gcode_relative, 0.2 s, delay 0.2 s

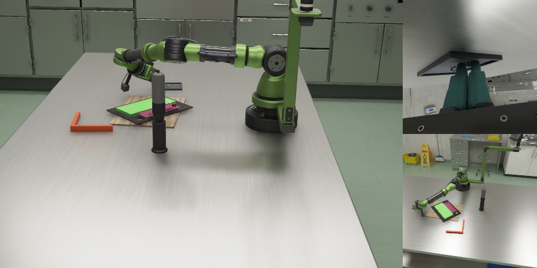R 408 -356 22, -51 -61 -60, 77 -64 0, 6. Camera 156 1829 712, 4 -92 -38, -100 -4 1

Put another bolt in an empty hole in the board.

G91 G1 X-2.7 Y6.1 Z16.6 A2.8 B-2.3 C-1.1 S5.2
